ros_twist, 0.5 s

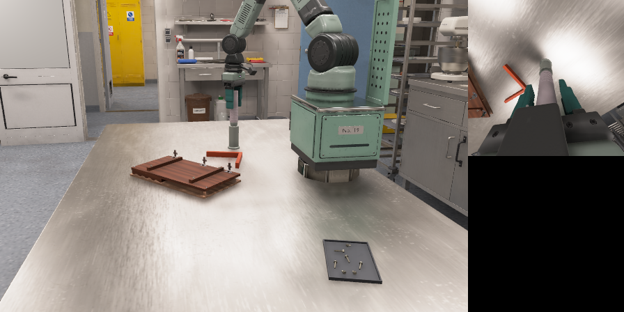R 257 -342 174, 0 0 -100, -62 -78 0, 52. Camera 513 1210 443, -16 -94 -29, -99 16 0

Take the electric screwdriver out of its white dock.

twist: {linear: {x: 0.000, y: 0.000, z: 0.000}, angular: {x: 0.00, y: 0.00, z: 0.00}}
gripper: {position: 0.000}
